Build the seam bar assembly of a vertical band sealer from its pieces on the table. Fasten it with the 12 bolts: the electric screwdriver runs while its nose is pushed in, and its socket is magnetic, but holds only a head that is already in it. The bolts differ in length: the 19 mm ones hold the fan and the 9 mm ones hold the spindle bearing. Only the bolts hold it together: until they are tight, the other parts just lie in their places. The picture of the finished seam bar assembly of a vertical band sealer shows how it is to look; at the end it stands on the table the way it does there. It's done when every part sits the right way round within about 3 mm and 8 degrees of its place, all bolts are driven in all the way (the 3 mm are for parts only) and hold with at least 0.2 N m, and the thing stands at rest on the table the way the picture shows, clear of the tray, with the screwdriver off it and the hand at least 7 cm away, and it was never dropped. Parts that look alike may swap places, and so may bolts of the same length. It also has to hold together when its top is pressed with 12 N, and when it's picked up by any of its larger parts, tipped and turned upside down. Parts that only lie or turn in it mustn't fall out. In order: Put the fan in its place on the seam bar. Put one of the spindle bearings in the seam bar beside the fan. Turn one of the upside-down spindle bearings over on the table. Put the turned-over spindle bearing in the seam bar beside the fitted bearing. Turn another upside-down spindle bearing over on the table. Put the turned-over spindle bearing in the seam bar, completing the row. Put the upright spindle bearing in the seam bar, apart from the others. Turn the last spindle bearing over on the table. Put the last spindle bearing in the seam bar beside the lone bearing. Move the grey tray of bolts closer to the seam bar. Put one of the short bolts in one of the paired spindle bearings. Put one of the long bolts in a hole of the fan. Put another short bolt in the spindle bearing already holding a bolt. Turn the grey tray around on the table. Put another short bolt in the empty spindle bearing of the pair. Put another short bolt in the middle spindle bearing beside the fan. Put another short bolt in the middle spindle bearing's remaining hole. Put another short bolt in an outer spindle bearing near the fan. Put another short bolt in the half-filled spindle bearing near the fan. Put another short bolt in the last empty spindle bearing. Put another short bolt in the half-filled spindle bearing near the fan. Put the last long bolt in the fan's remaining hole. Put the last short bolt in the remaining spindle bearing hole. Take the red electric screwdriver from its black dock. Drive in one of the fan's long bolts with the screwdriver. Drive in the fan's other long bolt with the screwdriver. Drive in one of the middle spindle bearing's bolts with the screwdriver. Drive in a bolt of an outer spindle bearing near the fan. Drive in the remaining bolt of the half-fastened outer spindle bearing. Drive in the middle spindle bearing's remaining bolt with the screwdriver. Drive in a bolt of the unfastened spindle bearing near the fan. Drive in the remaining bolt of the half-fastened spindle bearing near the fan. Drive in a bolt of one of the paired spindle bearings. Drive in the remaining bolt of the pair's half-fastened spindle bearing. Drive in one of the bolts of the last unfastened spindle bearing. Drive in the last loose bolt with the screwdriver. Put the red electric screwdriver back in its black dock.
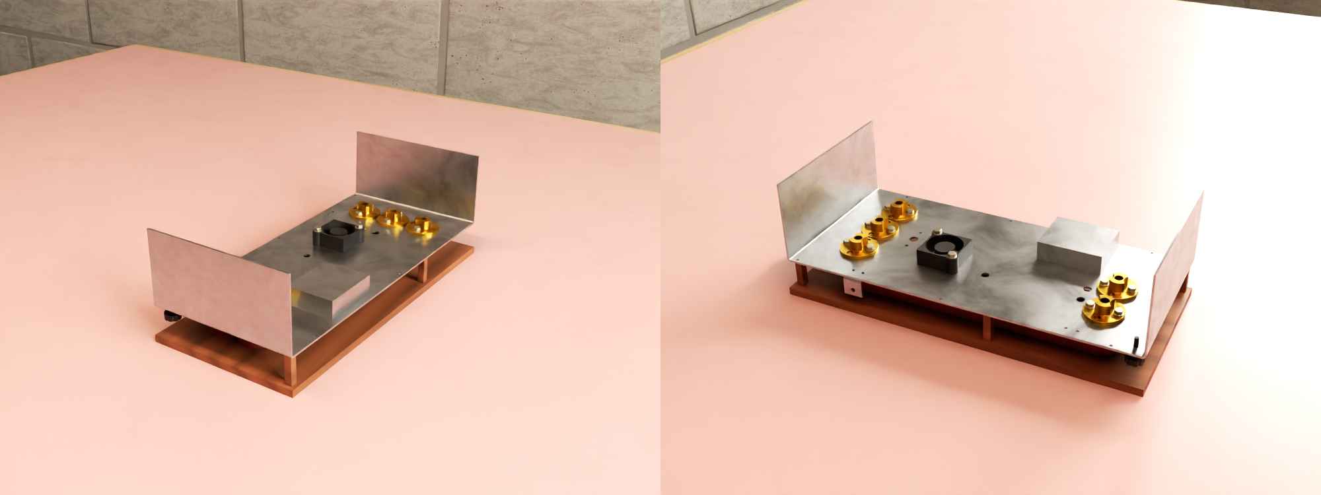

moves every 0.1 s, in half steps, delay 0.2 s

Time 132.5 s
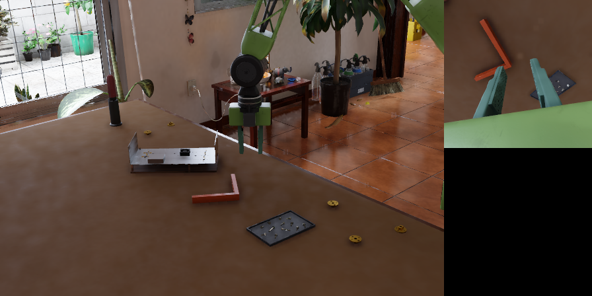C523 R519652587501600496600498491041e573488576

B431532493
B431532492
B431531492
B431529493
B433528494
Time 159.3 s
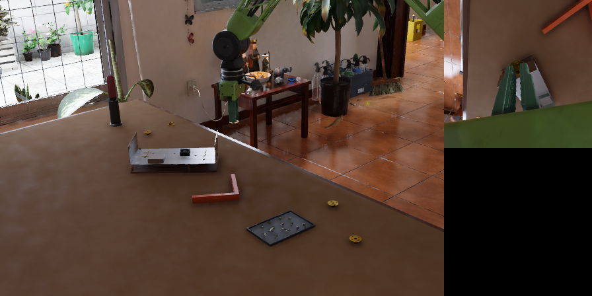C523 R502644633497600499466498406009e575499601

R470508512500538500500
R470512512500538500500
R470514512500538500500
R470516512500538500500
R470518512501536502500
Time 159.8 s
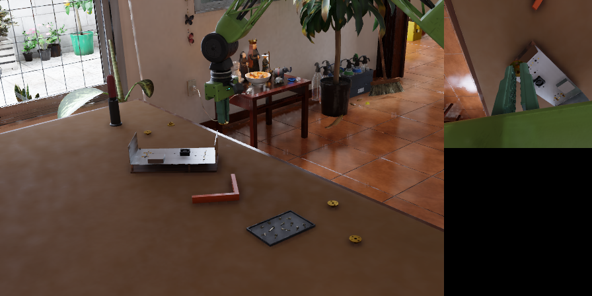C523 R494647636497600500435498424009e570505603

R474522511501536502500
R475524508500538500500
R475528508500538500500
R475528508500538500500
R476528510500538500500
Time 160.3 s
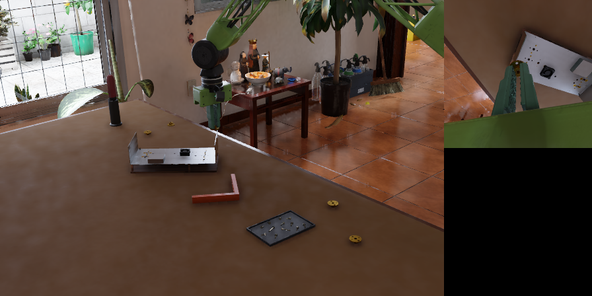C523 R487653639498600501413499451009e564513606

R478532510500538500500
R480536509501538502500
R480542509501536502500
R480540509500534500500
R484538508500530500500
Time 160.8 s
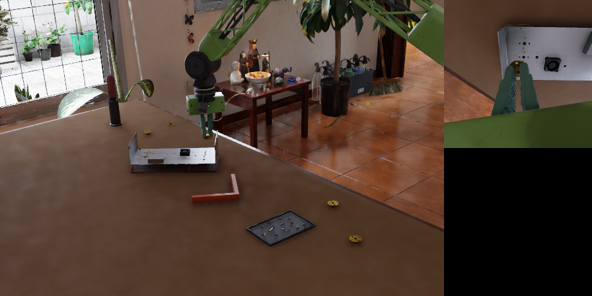C523 R481662641498600502401498483009e558521608

R490536508500524500500
R495530504500516500500
R494524502500510500500
R496514501
R498508501
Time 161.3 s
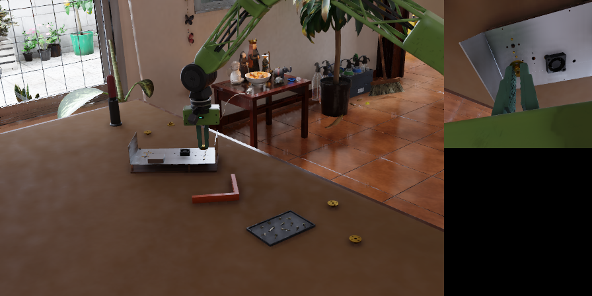C523 R478671643499600502400499503009e554529610

R500504500
hold
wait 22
R500502500
R502504499
R504508501
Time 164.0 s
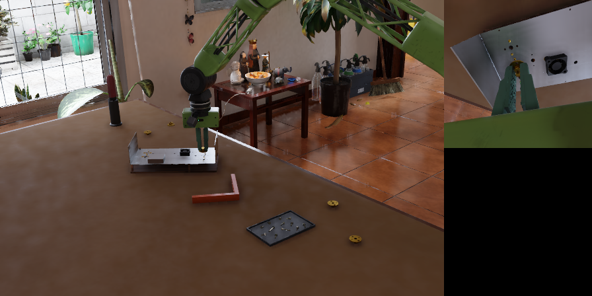C523 R478672643499600502400499503009e553530611

R506512500
R504516501
R503514501
R500508500
R500504500
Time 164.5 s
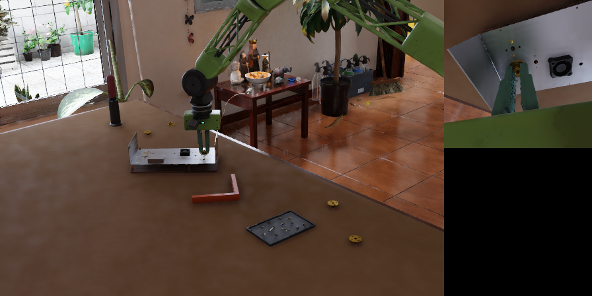C523 R479675643499600502400499503009e552531611

R500504500
hold
R502502499
R502504499
hold
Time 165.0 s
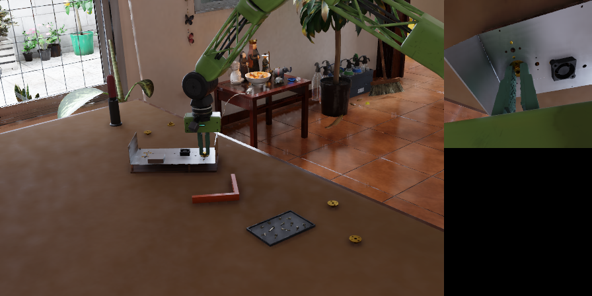C523 R479676643499600502400499503009e552531611

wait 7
R500502500
R499502498502500499514
R499500498502500499512
hold
hold
hold
